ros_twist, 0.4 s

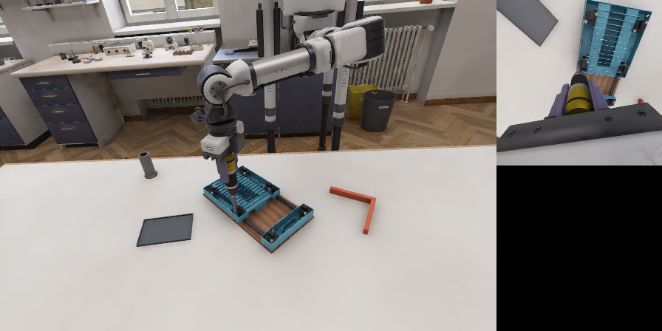R 744 -263 177, -1 0 -100, -91 42 1, 33. Base. Camera 1264 -155 573, -81 -9 -58, -5 100 -8

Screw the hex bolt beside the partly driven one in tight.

twist: {linear: {x: -0.012, y: -0.023, z: 0.006}, angular: {x: 0.16, y: -0.07, z: 0.00}}
gripper: {position: 0.024}
cmd_vel: {linear: {x: 0.000, y: 0.000}, angular: {z: 0.000}}
